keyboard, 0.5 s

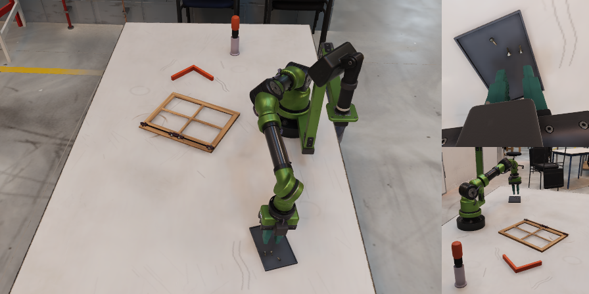R 136 987 664, -11 99 2, -99 -11 -9, 22. Camera 1043, 0 69 72, 100 1 0

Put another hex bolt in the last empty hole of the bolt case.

> d1 f18 s5 k1 q3
